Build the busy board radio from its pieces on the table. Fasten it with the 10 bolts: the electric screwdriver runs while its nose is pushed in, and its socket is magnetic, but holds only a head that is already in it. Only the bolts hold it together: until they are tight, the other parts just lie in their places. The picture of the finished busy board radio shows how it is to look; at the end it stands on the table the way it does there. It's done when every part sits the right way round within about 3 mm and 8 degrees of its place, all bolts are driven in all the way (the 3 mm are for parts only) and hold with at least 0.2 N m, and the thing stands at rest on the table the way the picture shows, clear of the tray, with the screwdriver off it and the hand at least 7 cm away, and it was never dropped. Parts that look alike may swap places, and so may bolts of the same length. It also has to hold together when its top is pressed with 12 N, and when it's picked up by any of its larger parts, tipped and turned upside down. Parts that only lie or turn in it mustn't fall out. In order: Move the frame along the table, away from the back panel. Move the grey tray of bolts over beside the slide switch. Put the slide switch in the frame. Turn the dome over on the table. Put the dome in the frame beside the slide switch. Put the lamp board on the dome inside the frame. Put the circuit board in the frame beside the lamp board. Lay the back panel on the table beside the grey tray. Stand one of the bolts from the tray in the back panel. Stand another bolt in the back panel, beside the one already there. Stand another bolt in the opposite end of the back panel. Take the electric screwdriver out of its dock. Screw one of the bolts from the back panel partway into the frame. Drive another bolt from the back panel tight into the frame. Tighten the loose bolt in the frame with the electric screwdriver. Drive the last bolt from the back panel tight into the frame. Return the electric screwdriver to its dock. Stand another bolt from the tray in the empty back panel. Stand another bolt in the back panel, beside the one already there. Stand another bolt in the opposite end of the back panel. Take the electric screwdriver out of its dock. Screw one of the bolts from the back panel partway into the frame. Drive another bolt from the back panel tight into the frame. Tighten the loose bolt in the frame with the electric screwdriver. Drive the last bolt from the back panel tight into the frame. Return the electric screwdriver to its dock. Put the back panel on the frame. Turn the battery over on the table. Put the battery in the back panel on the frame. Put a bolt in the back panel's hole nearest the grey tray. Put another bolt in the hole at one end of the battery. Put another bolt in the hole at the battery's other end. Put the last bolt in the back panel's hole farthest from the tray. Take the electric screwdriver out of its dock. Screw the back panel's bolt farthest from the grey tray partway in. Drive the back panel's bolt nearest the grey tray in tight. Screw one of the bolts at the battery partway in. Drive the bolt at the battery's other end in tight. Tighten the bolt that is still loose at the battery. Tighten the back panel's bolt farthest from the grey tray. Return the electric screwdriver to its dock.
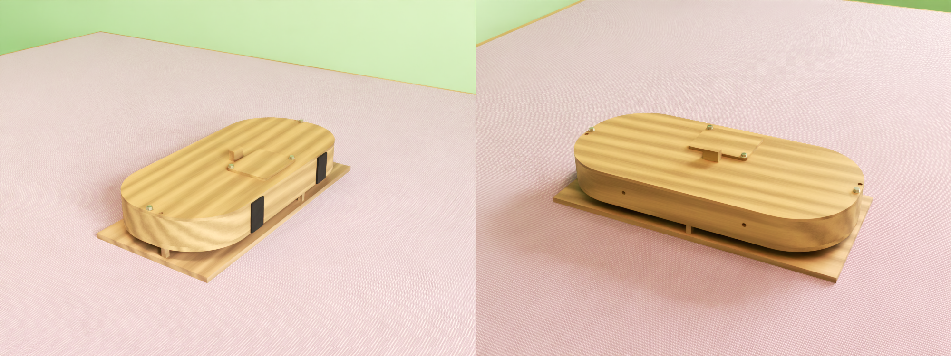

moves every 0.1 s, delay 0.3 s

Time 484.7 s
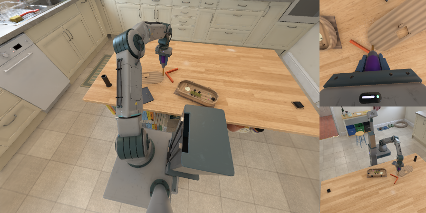C559 R509630435501600498409502542034e471556353 E420558

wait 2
R500497500
R500496500
R500494500
R500493500
R500492500
R500491500
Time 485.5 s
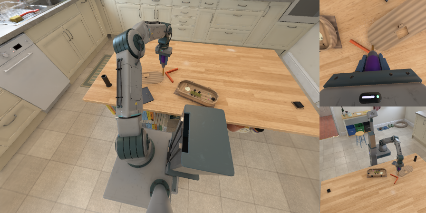C559 R509629435501600498409502542034e471556352 E420558

R500489500
R500487500
R500486499
R502480497
R506471494
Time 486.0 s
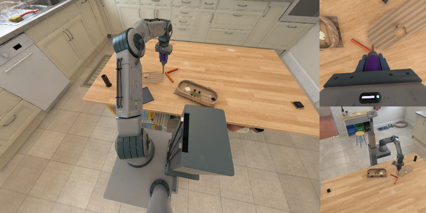C559 R509625435501600498409502542034e471555352 E420558

R516468486
R527473475e506481485
R536481466
R538488463
R540493462
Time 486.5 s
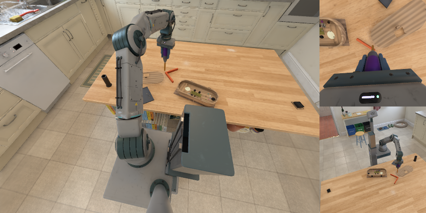C559 R514613431501600498409502542034e473551349 E420558

R542498462
R542500462
R541501462
R538502462
R537505464
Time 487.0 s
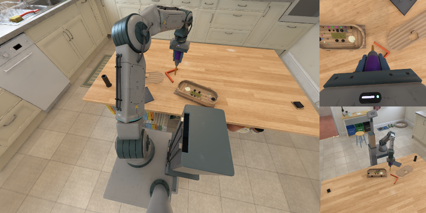C559 R534609412501600498409501542034e478541340 E420558

R532509469
R525513476
R515514484
R507513493
R501509498
